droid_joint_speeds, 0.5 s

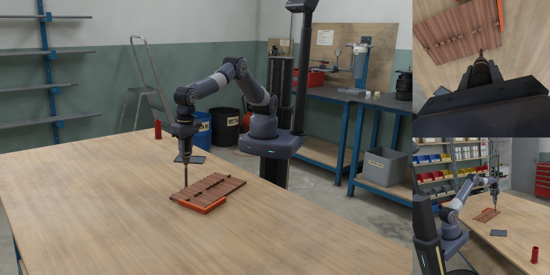R joints 9 60 37 0 82 -90, 686 -95 172, 0 0 -100, 99 -15 0, 35. Torso joints 466. Base. Camera 1839 624 660, -84 -46 -30, -48 88 0

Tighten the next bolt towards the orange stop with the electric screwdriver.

[0.00, 0.00, 0.00, 0.00, 0.00, 0.00, 0.99, 0.000, 0.000, 0.000, 0.000]
